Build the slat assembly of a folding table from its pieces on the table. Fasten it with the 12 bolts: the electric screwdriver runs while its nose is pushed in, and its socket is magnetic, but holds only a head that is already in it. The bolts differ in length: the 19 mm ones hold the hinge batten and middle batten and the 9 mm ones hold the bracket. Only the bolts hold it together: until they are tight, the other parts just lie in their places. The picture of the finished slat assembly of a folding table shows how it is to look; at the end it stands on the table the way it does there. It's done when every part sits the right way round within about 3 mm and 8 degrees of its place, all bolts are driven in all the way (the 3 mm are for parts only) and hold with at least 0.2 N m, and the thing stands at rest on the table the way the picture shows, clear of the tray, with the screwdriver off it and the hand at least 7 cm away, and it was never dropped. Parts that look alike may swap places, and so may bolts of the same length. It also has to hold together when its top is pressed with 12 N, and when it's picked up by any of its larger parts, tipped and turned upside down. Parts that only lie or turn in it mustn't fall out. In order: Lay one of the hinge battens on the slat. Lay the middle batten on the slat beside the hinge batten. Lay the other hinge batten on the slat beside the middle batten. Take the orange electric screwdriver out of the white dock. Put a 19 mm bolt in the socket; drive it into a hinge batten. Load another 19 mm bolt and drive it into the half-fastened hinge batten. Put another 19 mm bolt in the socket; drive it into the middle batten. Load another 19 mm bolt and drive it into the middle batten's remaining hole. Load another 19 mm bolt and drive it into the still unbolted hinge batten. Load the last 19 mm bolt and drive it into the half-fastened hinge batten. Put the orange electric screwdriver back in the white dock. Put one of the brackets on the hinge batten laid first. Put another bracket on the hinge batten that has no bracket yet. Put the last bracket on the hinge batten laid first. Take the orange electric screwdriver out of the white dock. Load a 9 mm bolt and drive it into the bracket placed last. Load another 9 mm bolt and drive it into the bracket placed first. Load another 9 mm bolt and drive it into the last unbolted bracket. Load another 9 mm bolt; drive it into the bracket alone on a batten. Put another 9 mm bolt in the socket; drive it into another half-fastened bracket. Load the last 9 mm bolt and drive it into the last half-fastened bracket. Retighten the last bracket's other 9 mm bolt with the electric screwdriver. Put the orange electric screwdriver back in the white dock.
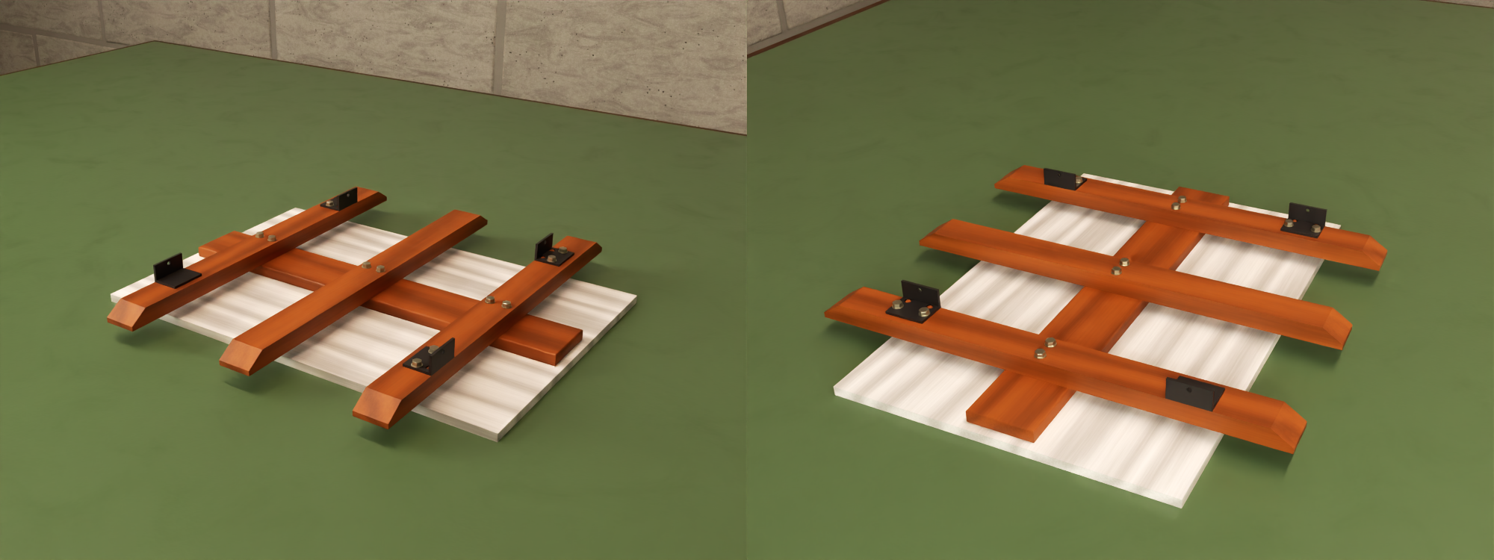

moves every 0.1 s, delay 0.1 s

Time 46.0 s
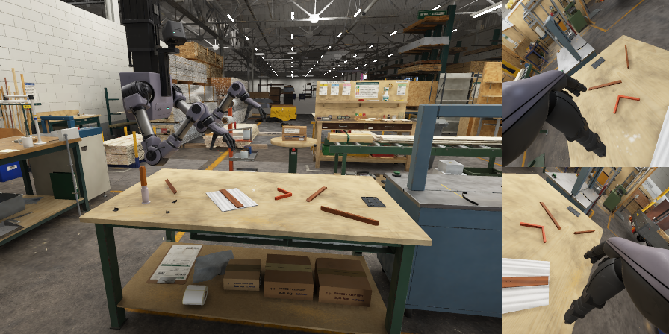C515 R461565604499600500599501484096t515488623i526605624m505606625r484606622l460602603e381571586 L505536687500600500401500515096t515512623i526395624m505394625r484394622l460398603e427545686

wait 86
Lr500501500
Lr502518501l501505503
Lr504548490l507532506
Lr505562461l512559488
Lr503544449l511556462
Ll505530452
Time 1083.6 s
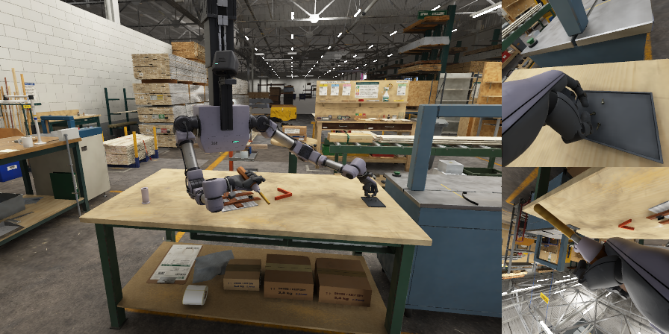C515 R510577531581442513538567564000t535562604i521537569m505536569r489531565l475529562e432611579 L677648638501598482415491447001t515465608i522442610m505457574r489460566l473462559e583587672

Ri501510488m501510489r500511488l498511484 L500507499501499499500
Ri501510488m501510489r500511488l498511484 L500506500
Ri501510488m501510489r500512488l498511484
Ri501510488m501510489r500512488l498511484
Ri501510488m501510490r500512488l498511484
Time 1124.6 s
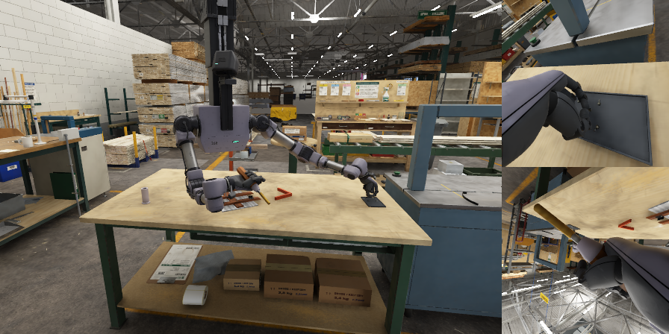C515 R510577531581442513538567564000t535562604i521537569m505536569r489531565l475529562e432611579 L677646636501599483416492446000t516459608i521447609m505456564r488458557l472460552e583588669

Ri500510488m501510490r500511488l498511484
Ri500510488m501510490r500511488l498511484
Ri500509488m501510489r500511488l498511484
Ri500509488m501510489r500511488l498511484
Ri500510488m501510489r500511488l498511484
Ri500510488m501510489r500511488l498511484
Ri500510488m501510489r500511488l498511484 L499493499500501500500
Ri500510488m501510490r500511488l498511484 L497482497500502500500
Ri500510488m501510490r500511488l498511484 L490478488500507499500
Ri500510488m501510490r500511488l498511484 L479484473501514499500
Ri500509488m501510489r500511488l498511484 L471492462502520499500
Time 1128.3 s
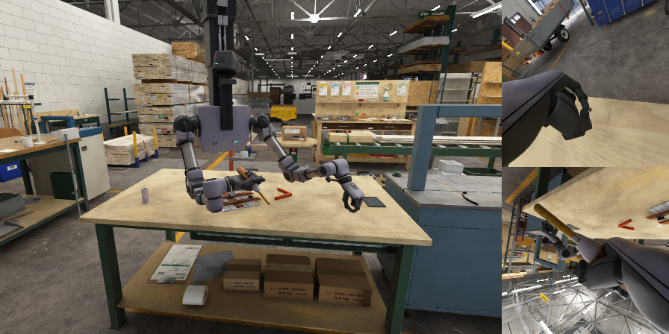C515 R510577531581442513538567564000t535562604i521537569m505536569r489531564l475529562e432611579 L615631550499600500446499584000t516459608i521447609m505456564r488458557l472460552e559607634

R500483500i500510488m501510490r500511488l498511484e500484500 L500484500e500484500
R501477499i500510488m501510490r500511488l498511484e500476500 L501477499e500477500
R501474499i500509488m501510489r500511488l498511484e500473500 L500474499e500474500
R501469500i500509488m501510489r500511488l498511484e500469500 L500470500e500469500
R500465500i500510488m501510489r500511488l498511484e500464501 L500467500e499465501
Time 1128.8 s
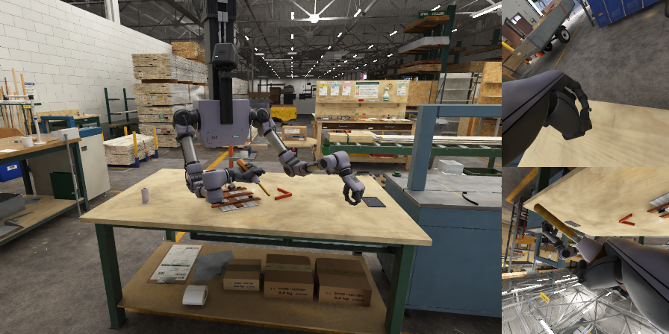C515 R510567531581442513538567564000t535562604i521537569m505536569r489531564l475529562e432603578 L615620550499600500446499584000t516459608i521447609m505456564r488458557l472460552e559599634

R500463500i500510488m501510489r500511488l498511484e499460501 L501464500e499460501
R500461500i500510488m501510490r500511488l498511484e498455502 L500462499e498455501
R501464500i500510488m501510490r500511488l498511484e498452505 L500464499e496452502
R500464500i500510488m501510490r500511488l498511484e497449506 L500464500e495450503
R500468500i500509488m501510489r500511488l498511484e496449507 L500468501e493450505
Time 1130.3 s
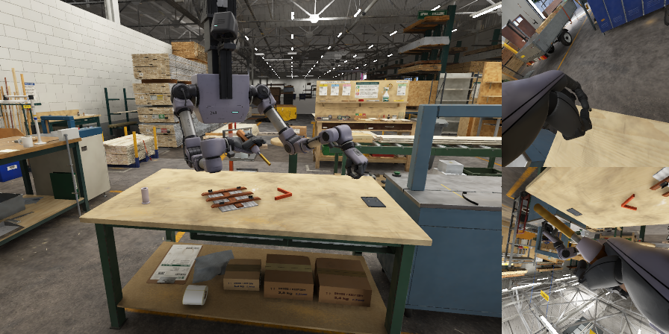C515 R510537531581442513538567564000t535562604i521537569m505536569r489531564l475529562e432571579 L615590550499600500446499584000t516459608i521447609m505456564r488458557l472460552e559566634

Ri500510488m501510490r500511488l498511484 B497501500
Ri500510488m501510490r500511488l498511484 B487502500
Ri500510488m501510490r500511488l498511484 B473505500
Ri500509488m501510489r500511488l498511484 B458507501
Ri500509488m501510489r500511488l498511484 B447510501
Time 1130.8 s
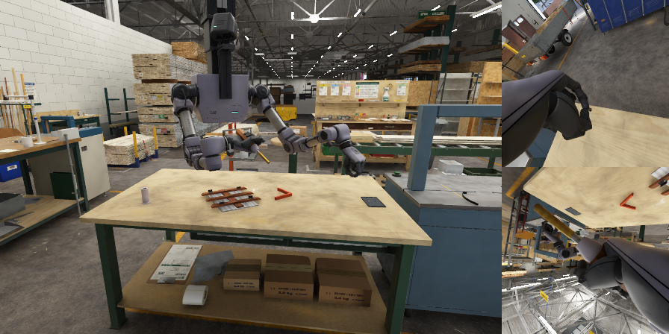C515 R508536537581442513538567564000t535562604i521537569m505536569r489531565l475529562e431571583 L614590556499600500446500584000t516459608i521447609m505456564r488458557l472460552e558566639

Ri500510488m501510489r500511488l498511484 B440511501
Ri500510488m501510489r500511488l498511484 B440511500
Ri500510488m501510490r500511488l498511484 B442510500
Ri500510488m501510490r500511488l498511484 B449509500
Ri500510488m501510490r500511488l498511484 B460507501
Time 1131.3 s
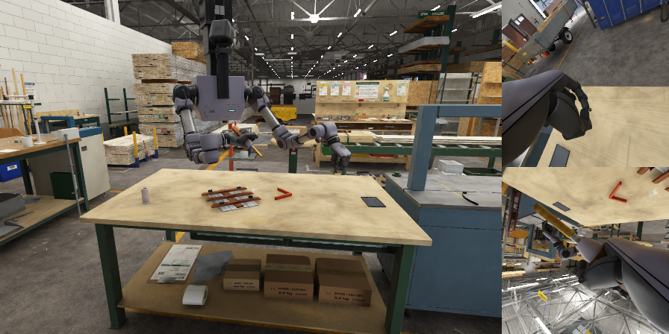C515 R503537568581442513538567564000t535562604i521537569m505536569r489531565l475529562e425571612 L608590587499600500445499584000t516459608i521447609m505456564r488458557l472460552e552566668

Ri500509488m501510489r500511488l498511484 B474505500
Ri500509488m501510489r500511488l498511484
Ri500510488m501510489r500511488l498511484
Ri500510488m501510489r500511488l498511484 Lt501499500
Ri500510488m501510489r500511488l498511484
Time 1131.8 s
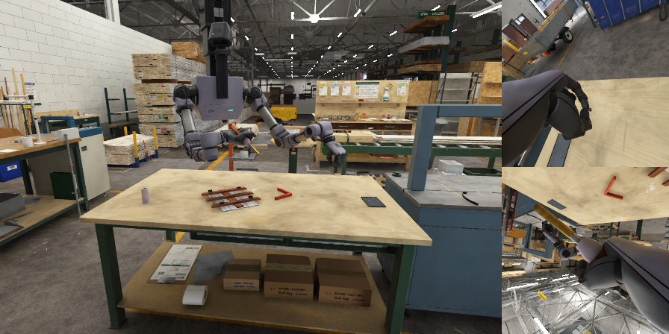C515 R501537576581442513538567564000t535562604i521537569m505536569r489531564l475529562e423571624 L606590596499600500445500584000t516459608i521447609m505456564r488458557l472460552e550566680

Ri500510488m501510490r500511488l498511484
Ri500510488m501510490r500511488l498511484
Ri500510488m501510490r500511488l498511484
Ri500509488m501510489r500511488l498511484
Ri500509488m501510489r500511488l498511484
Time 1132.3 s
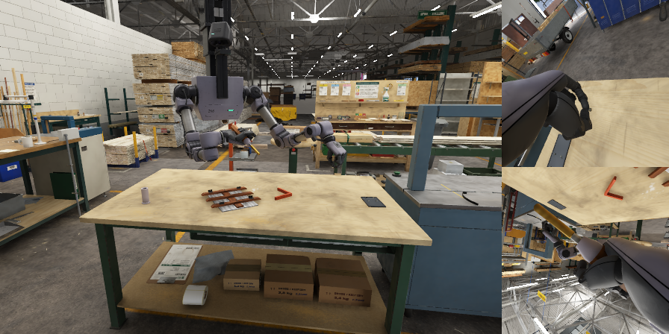C515 R501537576581442513538567564000t535562604i521537569m505536569r489531565l475529562e423571624 L606590596499600500445500584000t516459608i521447609m505456564r488458557l472460552e550566680

Ri500510488m501510489r500511488l498511484
Ri500510488m501510489r500511488l498511484
Ri500510488m501510490r500511488l498511484
Ri500510488m501510490r500511488l498511484
Ri500510488m501510490r500511488l498511484
Ri500509488m501510489r500511488l498511484
Ri500509488m501510489r500511488l498511484
R500502501i500510488m501510489r500511488l498511484 L497501499500500501500
R499511505502500502500i500510488m501510489r500511488l498511484 L487503497498502504500
R498521509505500503500i500510488m501510490r500511488l498511484 L474507494496503508500
R497533514508500503500i500510488m501510490r500511488l498511484 L461512493494505511500
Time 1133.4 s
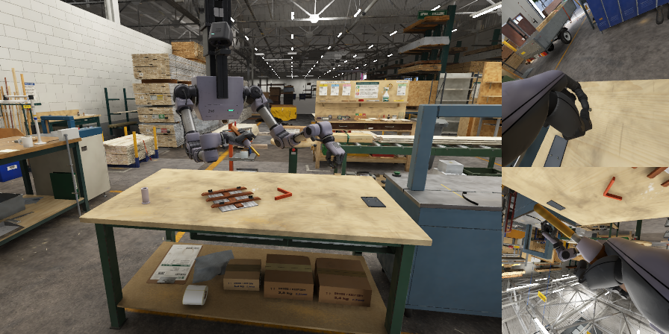C515 R501540577581443512537566565000t535562604i521537569m505535569r489531564l475529562e423571625 L603591595496600498447499585000t516459608i521447609m505456564r488458557l472460552e549567680

R496539515509500504500i500510488m501510490r500511488l498511484 L455514492492506513500
R495543516510500505500i500509488m501510489r500511488l498511484 L453516491491506515500
R494542515509500505500i500509488m501510489r500511488l498511484 L454516490492506516500
R495543517509500504500i500510488m501510489r500511488l498511484 L454517488492506516500
R496542518509500504500i500510488m501510489r500512488l498511484 L453517488491506515500
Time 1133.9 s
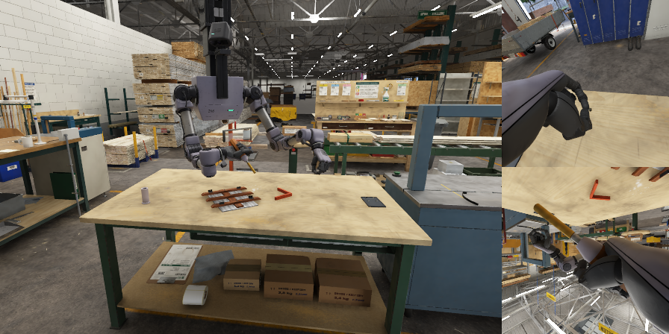C515 R498560585585447503533557575000t535562604i521537569m505536569r489531564l475529562e418578636 L579598590472595487456499590000t516459608i521447609m505456564r488458557l472460552e543572685

R497542518510500505500i500510488m501510490r500512488l498511484 L452519490492506514500
R499541516509500505500i500510488m501510490r500511488l498511484 L450520490492507515500
R503534507506500504500i500509488m501510490r500511488l498511484 L452520490491507515500
R506524498503500502500i500509488m501510489r500511488l498511484 L453519490491506515500
R505511495i500509488m501510489r500511488l498511484 L454519489492506515500
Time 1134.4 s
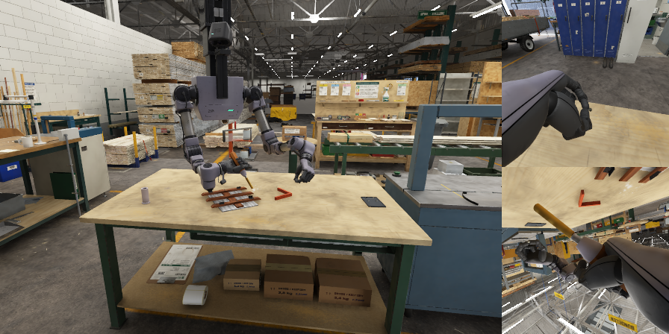C515 R498581591587452496531548582000t535562604i521537569m505536569r489531564l475529562e416581645 L554608584447582478466503594000t516459608i521447609m505456564r488458557l472460552e533578687

Ri500510488m501510489r500511488l498511484 L451520488492506516500
Ri500510488m501510490r500511488l498511484 L450521489492506515500
Ri500510488m501510490r500511488l498511484 L450521490492506514500
Ri500510488m501510490r500511488l498511484 L450519489491506515500
Ri500509488m501510489r500511488l498511484 L450518489491506515500
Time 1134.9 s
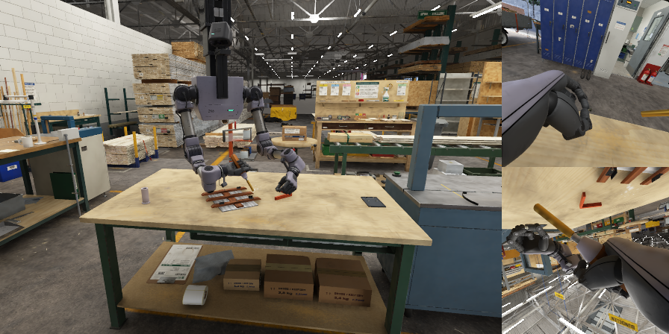C515 R499582591587452496531548582000t535562604i521537569m505536569r489531564l475529562e416580644 L527617578425562475475509596000t516459608i521447609m505456564r488458557l472460552e522580685

Ri500509488m501510489r500511488l498511484 L452518490492506515500
Ri500510488m501510489r500511488l498511484 L454517492493506514500
Ri500510488m501510489r500511488l498511484 L463504499495504510500
Ri500510488m501510490r500511488l498511484 L474492505497503505500
R501500501501500501500i500510488m501510490r500511488l498511484 L487492507499501502500
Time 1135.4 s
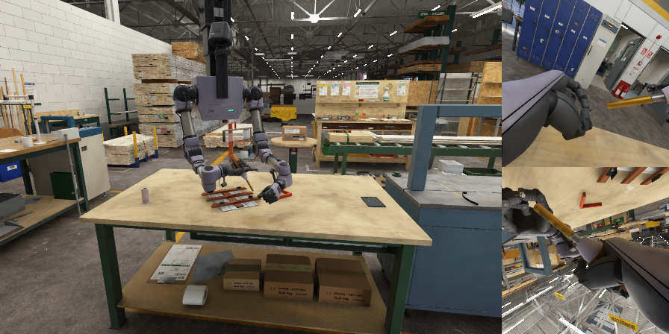C515 R499582590588452496531548582000t535562604i521537569m505535569r489531564l475529562e416580644 L505622574412541476481516597000t516459608i521447609m505456564r488458557l472460552e514580679

Ri500510488m501510490r500511488l498511484 Lt500499500
R501499499i500510488m501510489r500511488l498511484
Ri500510488m501510489r500511488l498511484
Ri500509488m501510489r500511488l498511484
Ri500510488m501510489r500511488l498511484
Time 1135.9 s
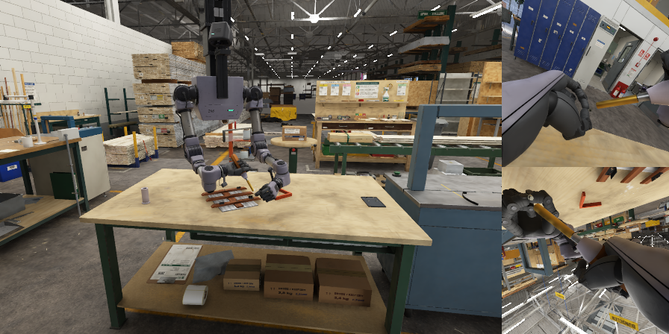C515 R499582590588452495530547583000t535562604i521537569m505536569r489531564l475529562e417580644 L503621576411540476481516597000t516459608i521447609m505456564r488458557l472460552e512581682

Ri500510488m501510490r500511488l498511484
Ri500510488m501510490r500512488l498511484
Ri500510488m501510490r500511488l498511484
Ri500510488m501510489r500511488l498511484
Ri500510488m501510489r500511488l498511484
Ri500510488m501510489r500511488l498511484
Ri500510488m501510489r500511488l498511484
Ri500510488m501510490r500511488l498511484
Ri500510488m501510490r500511488l498511484
Ri500510488m501510490r500512488l498511484
Ri500510488m501510489r500511488l498511484
Ri500509488m501510489r500511488l498511484
Ri500509488m501510489r500511488l498511484
Ri500510488m501510489r500511488l498511484
Ri500510488m501510490r500512488l498511484
Ri500510488m501510490r500512488l498511484
Ri500510488m501510490r500511488l498511484
Ri500510488m501510489r500511488l498511484
Ri500510488m501510489r500511488l498511484
Ri500510488m501510489r500511488l498511484
Ri500510488m501510489r500511488l498511484
Ri500510488m501510490r500511488l498511484
Ri500510488m501510490r500511488l498511484
Ri500510488m501510490r500511488l498511484
Ri500510488m501510489r500511488l498511484
Ri500510488m501510489r500511488l498511484
Ri500510488m501510489r500511488l498511484
Ri500510488m501510489r500511488l498511484
Ri500510488m501510490r500511488l498511484
Ri500510488m501510490r500512488l498511484
Ri500510488m501510490r500512488l498511484
Ri500510488m501510489r500511488l498511484
Ri500509488m501510489r500511488l498511484
Ri500509488m501510489r500511488l498511484
Ri500510488m501510490r500511488l498511484
Ri500510488m501510490r500512488l498511484
Ri500510488m501510490r500511488l498511484
Ri500510488m501510489r500511488l498511484
Ri500510488m501510489r500511488l498511484
Ri500510488m501510489r500511488l498511484
Ri500510488m501510489r500511488l498511484
Ri500510488m501510490r500511488l498511484
Ri500510488m501510490r500511488l498511484
Ri500510488m501510490r500512488l498511484
Ri500510488m501510489r500511488l498511484
Ri500510488m501510489r500511488l498511484
Ri500510488m501510489r500511488l498511484
Ri500510488m501510489r500511488l498511484
Ri500510488m501510490r500511488l498511484
Ri500510488m501510490r500511488l498511484
Ri500510488m501510490r500512488l498511484
Ri500510488m501510489r500511488l498511484
Ri500510488m501510489r500511488l498511484
Ri500510488m501510489r500511488l498511484
Ri500510488m501510489r500511488l498511484
Ri500510488m501510490r500511488l498511484
Ri500510488m501510490r500512488l498511484
Ri500510488m501510490r500512488l498511484
Ri500510488m501510489r500511488l498511484
Ri500510488m501510489r500511488l498511484
Ri500510488m501510489r500511488l498511484
Ri500510488m501510489r500511488l498511484
Ri500510488m501510490r500511488l498511484
Ri500510488m501510490r500511488l498511484
Ri500510488m501510490r500511488l498511484
Ri500510488m501510489r500511488l498511484
Ri500510488m501510489r500511488l498511484
Ri500510488m501510489r500511488l498511484
Ri500510488m501510489r500511488l498511484
Ri500510488m501510490r500512488l498511484
Ri500510488m501510490r500512488l498511484
Ri500510488m501510490r500511488l498511484
Ri500509488m501510489r500511488l498511484
Ri500509488m501510489r500511488l498511484
Ri500510488m501510489r500511488l498511484
R501501502498497503500i500510488m501510489r500511488l498511484 L499498498497508499500
R501502504495492505500i500510488m501510490r500512488l498511484 L498495496493518497500
R502502504493489507500i500510488m501510490r500512488l498511484 L498492493490524495500
R502501503492488508500i500510488m501510490r500511488l498511484 L498491494489525495500
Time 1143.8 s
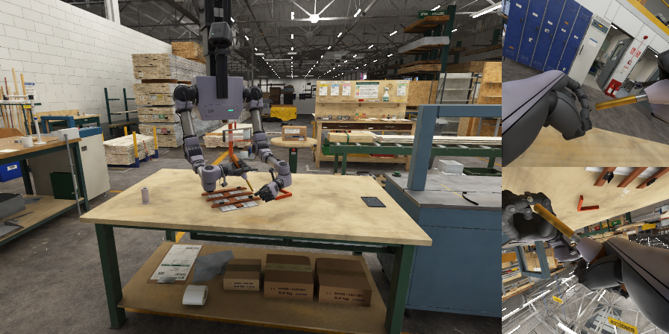C515 R499583592589455501525551583000t535562604i521537569m505536569r489531564l475529562e417580642 L502620576410540485493521598000t516459608i521447609m505456564r488458557l472460552e515579676

R501501504494491507500i500509488m501510489r500511488l498511484 L498493497492519496500
Ri500509488m501510489r500511488l498511484 L500496500497509498500i500505497
Ri500510488m501510489r500511488l498511484
R499500501i500510488m501510490r500512488l498511484 L500501501500501500500
Ri500510488m501510490r500512488l498511484 Li500504497
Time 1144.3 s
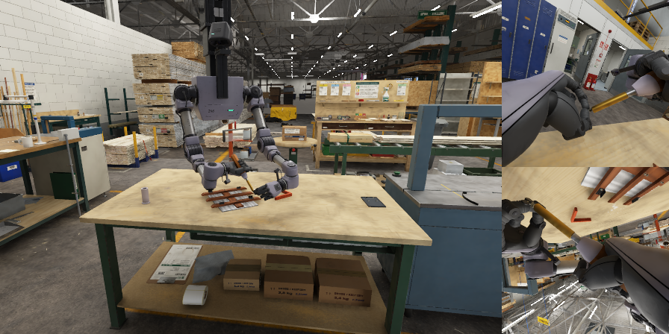C515 R500584594591462515511559580000t535562604i521537569m505536569r489531564l475529562e418578638 L501618575411545503519530593000t516459608i521448609m505456564r488458557l472460552e522571663

Ri500509488m501510490r500511488l498511484 Lt500498499
Ri500509488m501510489r500511488l498511484
Ri500510488m501510489r500511488l498511484
Ri500510488m501510489r500511488l498511484 Lt500498500
Ri500510488m501510489r500511488l498511484
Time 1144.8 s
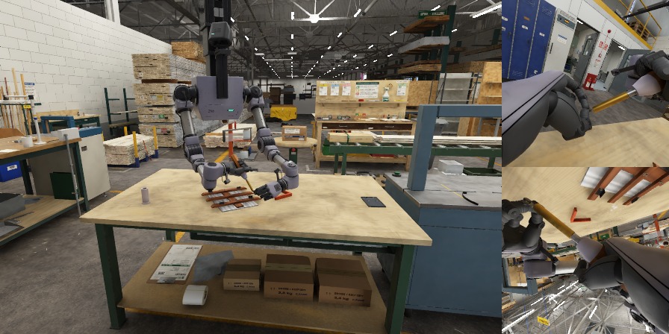C515 R499584594591462515511559580000t535562604i521537569m505536569r489531564l475529562e418578638 L501618575411545504519531593000t516459608i521448609m505456564r488458557l472460552e522570662

Ri500510488m501510490r500512488l498511484
Ri500510488m501510490r500512488l498511484
Ri500510488m501510490r500511488l498511484
Ri500509488m501510489r500511488l498511484
Ri500509488m501510489r500511488l498511484 L499500501
Ri500510488m501510489r500511488l498511484 L499500503
Ri500510488m501510489r500512488l498511484 L498499503
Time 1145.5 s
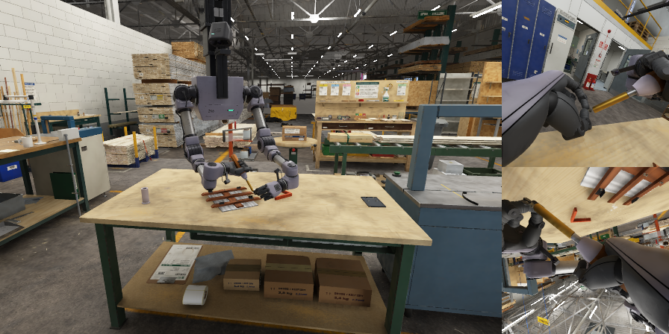C515 R500584594591462515511559580000t535562604i521537569m505536569r489531564l475529562e418578638 L501618575411545504519531593000t515459608i521448609m505456564r488458557l472460552e522571662

Ri500510488m501510490r500512488l498511484 L498498502
Ri500510488m501510490r500511488l498511484
Ri500509488m501510490r500511488l498511484 L499499500
Ri500509488m501510489r500511488l498511484
Ri500509488m501510489r500511488l498511484 L499498498
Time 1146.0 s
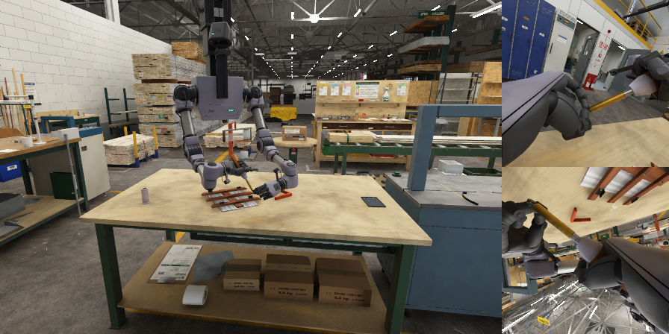C515 R499584594591462515511558580000t535562604i521537569m505536569r489531564l475529562e418578638 L501617576411545504519531593000t515459608i521448609m505456564r488458557l472460552e521572664

Ri500510488m501510489r500511488l498511484 L500498498504497501500
Ri500510488m501510490r500512488l498511484 L500499499510494501500
Ri500510488m501510490r500512488l498511484 L501501502515491501500t501497499i500503499
Ri500510488m501510490r500511488l498511484 L500501504516490501500
Ri500510488m501510489r500511488l498511484 L501501503512492501500
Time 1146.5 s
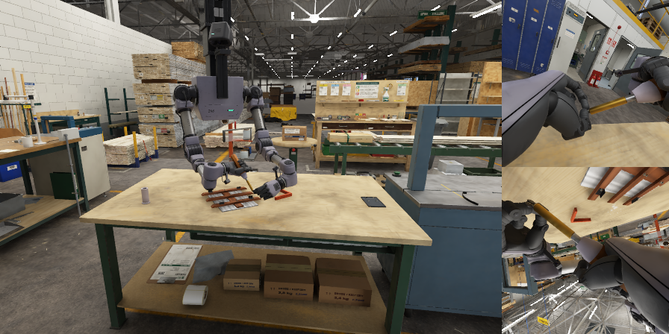C515 R500584594591462515511559580000t535562604i521537569m505536569r489531565l475529562e418578638 L501617576410543503512519597000t515459608i521448609m505456564r488458557l472460552e518574668

Ri500509488m501510489r500511488l498511484 Lt502497498i500504498
Ri500509488m501510489r500511488l498511484 L501501499
Ri500509488m501510489r500511488l498511484 L502502498
Ri500510488m501510490r500512488l498511484 L502503498
Ri500510488m501510490r500512488l498511484 L502503498
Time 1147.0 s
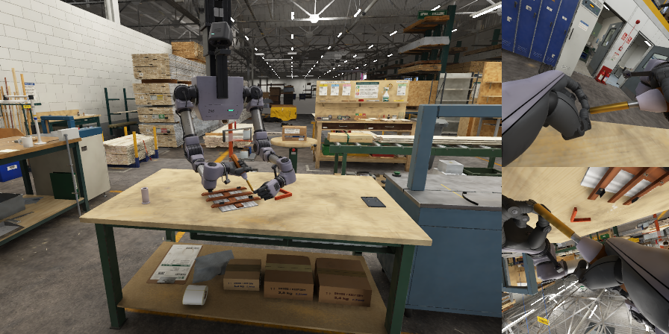C515 R500584594591462515511558580000t535562604i521537569m505535569r489531564l475529562e418578638 L501617576409542501505509599000t515458608i521448609m505456564r488458557l472460552e516576671

Ri500510488m501510490r500511488l498511484 L502502498
Ri500510488m501510489r500511488l498511484 L502502497
Ri500510488m501510489r500511488l498511484
Ri500510488m501510489r500511488l498511484 L500501499
Ri500510488m501510489r500511488l498511484
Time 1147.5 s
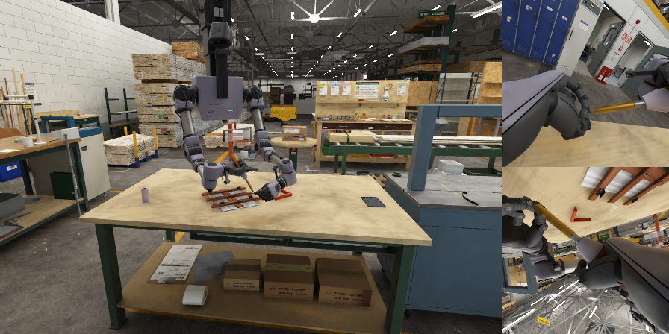C515 R500584594591462515511559580000t535562604i521537569m505536569r489531564l475529562e418578638 L502618575409542501505509599000t515459608i521449609m505456564r488458557l472460552e517575669

Ri500510488m501510490r500511488l498511484
Ri500510488m501510490r500512488l498511484
Ri500510488m501510490r500512488l498511484
R500499498501503499500i500510488m501510489r500511488l498511484 L501501500499497500500
R500500496504507496500i500510488m501510489r500511488l498511484 L501502500497491501500t501497499
R500500495506511494500i500510488m501510489r500511488l498511484 L501504501496485501500
R499500496507512494500i500510488m501510490r500512488l498511484 L500504502495483502500
R499499496505510495500i500510488m501510490r500512488l498511484 L501502501496487502500
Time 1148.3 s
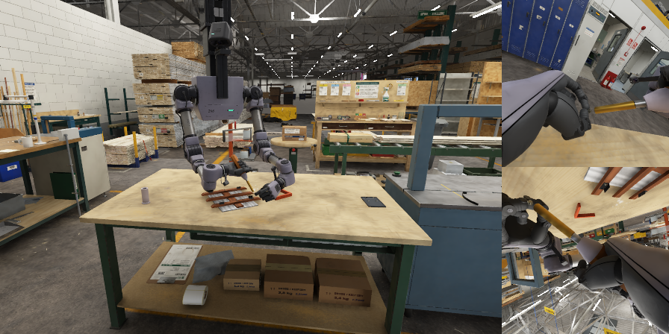C515 R499584592590457505521554582000t535562604i521537569m505535569r489531564l475529562e417579640 L502619574410542489494512599000t515458608i521449609m505456564r488458557l472460552e515578674

R500499497i500510488m501510490r500511488l498511484 L501501500497493501500
Ri500509488m501510489r500511488l498511484
Ri500509488m501510489r500511488l498511484
R500499500501500500500i500510488m501510489r500512488l498511484
Ri500510488m501510490r500512488l498511484
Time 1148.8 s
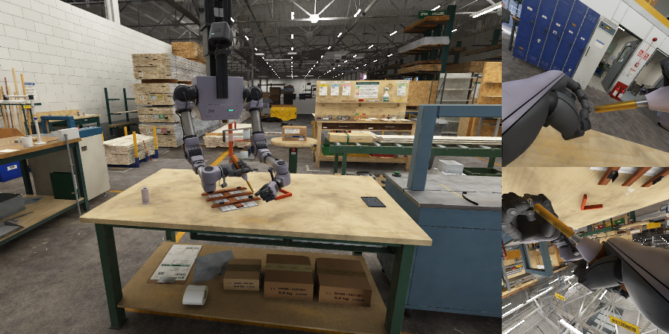C515 R499584590588452496531549582000t535562604i521537569m505535569r489531564l475529562e416580644 L503620574411540477482517597000t515458608i521449609m505456564r488458557l472460552e512580680

Ri500510488m501510490r500512488l498511484
Ri500510488m501510490r500511488l498511484 L500500499
Ri500510488m501510489r500511488l498511484
Ri500510488m501510489r500511488l498511484
Ri500510488m501510489r500512488l498511484
Ri500510488m501510490r500512488l498511484
Ri500510488m501510490r500511488l498511484
Ri500510488m501510490r500511488l498511484 Li500504497
Ri500510488m501510489r500511488l498511484
Ri500510488m501510489r500512488l498511484
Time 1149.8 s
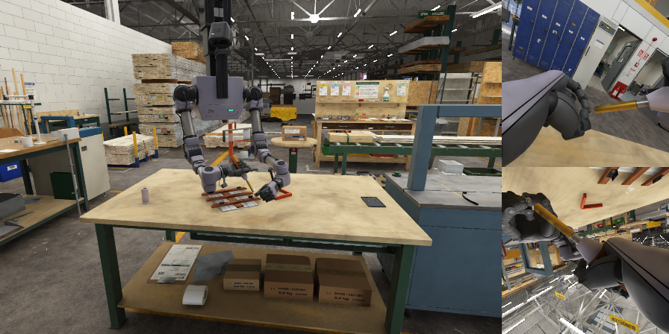C515 R499584590588452495531548582000t535562604i521537569m505536569r489531564l475529562e416580644 L502620574411539477482516597000t515458608i521449609m505456564r488458557l472460552e512580680

Ri500510488m501510489r500512488l498511484
Ri500510488m501510490r500511488l498511484
Ri500510488m501510490r500511488l498511484
Ri500510488m501510490r500511488l498511484
Ri500510488m501510489r500512488l498511484
Ri500510488m501510489r500512488l498511484
Ri500509488m501510489r500511488l498511484
Ri500510488m501510490r500511488l498511484
Ri500510488m501510490r500511488l498511484
Ri500510488m501510490r500512488l498511484
Ri500510488m501510490r500512488l498511484
Ri500510488m501510489r500511488l498511484
Ri500509488m501510489r500511488l498511484
Ri500509488m501510489r500511488l498511484
Ri500510488m501510490r500512488l498511484
Ri500510488m501510490r500512488l498511484
Ri500510488m501510490r500512488l498511484
Ri500510488m501510489r500511488l498511484
Ri500510488m501510489r500511488l498511484
Ri500510488m501510489r500511488l498511484
Ri500510488m501510490r500512488l498511484
Ri500510488m501510490r500512488l498511484
Ri500510488m501510490r500511488l498511484
Ri500510488m501510490r500511488l498511484
Ri500510488m501510489r500511488l498511484
Ri500510488m501510489r500512488l498511484
Ri500510488m501510489r500512488l498511484
Ri500510488m501510490r500511488l498511484
Ri500510488m501510490r500511488l498511484
R501500500499500502500i500510488m501510490r500511488l498511484
R502501503496494505500i500510488m501510489r500512488l498511484 L500498500500505499500
R502503505493488508500i500510488m501510489r500512488l498511484 L499497500500510497500
R502502503494490507500i500509488m501510489r500511488l498511484 L500494498500514497500
R501500500496495504500i500509488m501510490r500511488l498511484 L499495499500514497500
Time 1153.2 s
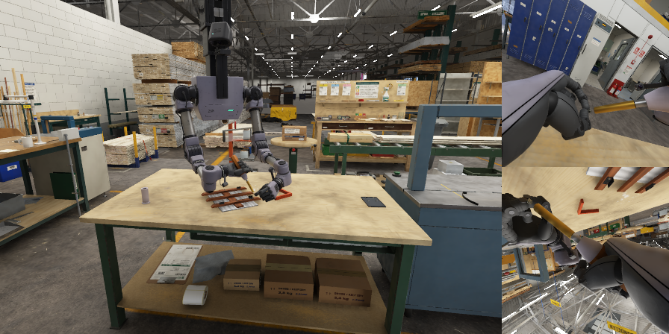C515 R500585592590458507520555581000t535562604i521537569m505535569r489531564l475529562e417579640 L502619575410542485491517598000t515458608i521449609m505456564r488458557l472460552e515579675

Ri500510488m501510490r500512488l498511484 L499497501500510498500
Ri500510488m501510490r500512488l498511484
Ri500510488m501510490r500511488l498511484
Ri500509488m501510489r500511488l498511484
Ri500509488m501510489r500511488l498511484
Ri500510488m501510489r500512488l498511484
Ri500510488m501510490r500512488l498511484
Ri500510488m501510490r500512488l498511484
Ri500510488m501510490r500511488l498511484
Ri500510488m501510489r500511488l498511484
Ri500510488m501510489r500511488l498511484
Ri500510488m501510489r500512488l498511484
Ri500510488m501510490r500512488l498511485 L499499499
Ri500510488m501510490r500512488l498511485 L498499499499500500500
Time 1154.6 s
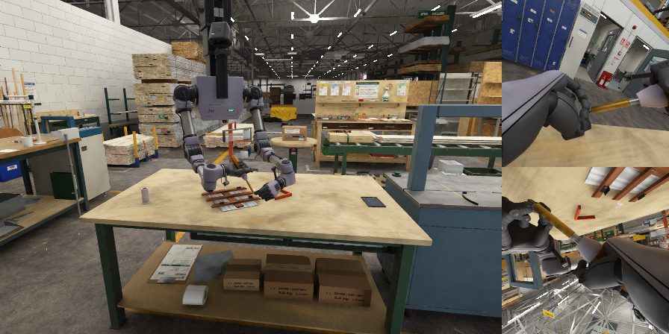C515 R500585593591459509517557580000t535562604i521537569m505535569r489531564l475529562e417579639 L502618575410543495503517599000t515458608i521449609m505456564r488458557l472460552e517577672

Ri500509488m501510490r500511488l498511484 L498498500
Ri500509488m501510489r500511488l498511484 L498498502
Ri500509488m501510489r500511488l498511484
Ri500509488m501510489r500511488l498511484 L499498500
Ri500509488m501510490r500511488l498511484
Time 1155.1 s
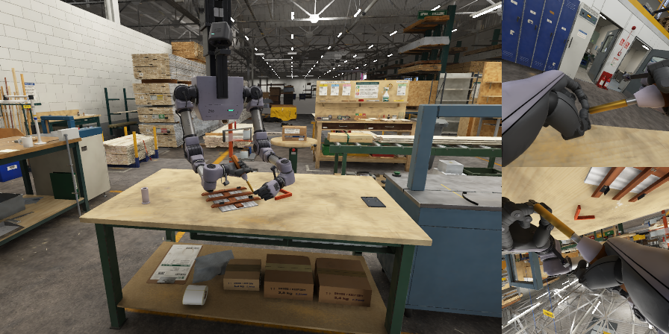C515 R500585593591459509517557580000t535562604i521537569m505536569r489531564l475529562e417579639 L501618575410544495503518598000t514458608i521448609m505456564r488458557l472460552e516577673

Ri500510488m501510490r500511488l498511484 L499498499
Ri500510488m501510490r500511488l498511484 L499498500505498501500
Ri500510488m501510489r500511488l498511484 L499499501511494501500t502498500
R500501500i500510488m501510489r500511488l498511484 L499500502515491502500
Ri500510488m501510489r500511488l498511484 L500500503516491502500i500505496
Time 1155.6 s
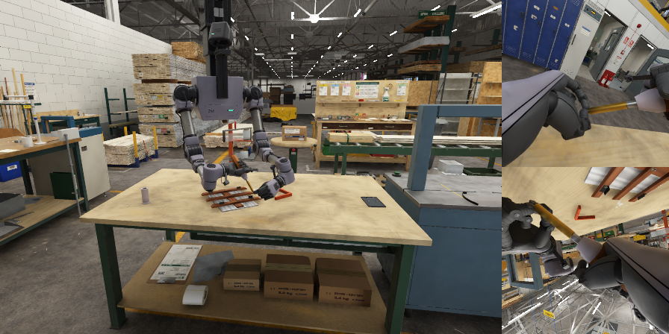C515 R500585593591460509517557580000t535562604i521537569m505536569r489531564l475529562e417579639 L501617575410543495499511599000t514458608i521448609m505456564r488458557l472460552e514578674

Ri500510488m501510489r500511488l498511484 L500500502511494501500
Ri500509488m501510489r500511488l498511484 Lt501498499
Ri500509488m501510490r500511488l498511484 L500500499
Ri500510488m501510490r500511488l498511484 L501502499
Ri500510488m501510490r500511488l498511484 L501503498
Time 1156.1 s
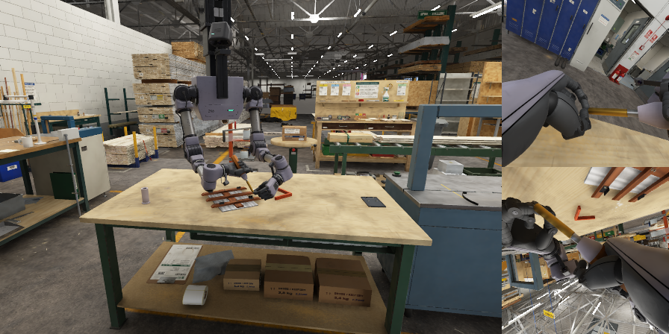C515 R500585593591460509517557580000t535562604i521537569m505536569r489531564l475529562e417579639 L501618576410542493490495599000t515458608i521448609m505456564r488458557l472460552e510579676

Ri500510488m501510489r500511488l498511484 L502503498
Ri500510488m501510489r500511488l499511484 L503503498
Ri500510488m501510489r500511488l499511484 L503503498i500504497
Ri500509488m501510490r500511488l499511484 L502502498
Ri500509488m501510490r500511488l499511484 Lt501496498i500502499
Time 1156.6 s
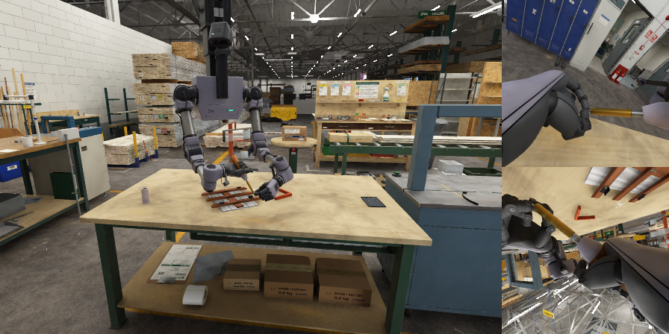C515 R500585593591459509517557580000t535562604i521537569m505536569r489531564l475529562e417579639 L502619575410542493490495599000t515459608i521449608m505456564r488458557l472460552e511579675

Ri500509488m501510490r500511488l499511484
Ri500510488m501510489r500511488l499511484
Ri500510488m501510489r500511488l499511484
Ri500509488m501510489r500511488l499511484
Ri500509488m501510490r500511488l499511484 Li500503499
Ri500510488m501510490r500511488l499511484
Ri500510488m501510490r500512488l499511484
